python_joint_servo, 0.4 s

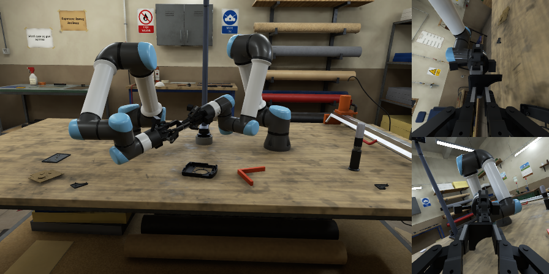R joints 1 39 93 20 45 5, 420 -106 965, -67 70 25, 61 72 -34, 37. L joints 41 26 136 237 87 -71, 388 -64 970, 69 -68 -26, -41 -7 -91, 11. Camera 1589 66 1260, -96 -3 -28, -4 100 1
right.servo_j([0.026, 0.675, 1.617, 0.355, 0.791, 0.086])
right.gripper.move(0.037)
left.servo_j([0.723, 0.449, 2.373, 4.132, 1.521, -1.237])
left.gripper.move(0.011)

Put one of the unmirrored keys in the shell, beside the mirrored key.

right.gripper.move(0.028)
left.servo_j([0.723, 0.453, 2.367, 4.132, 1.521, -1.237])
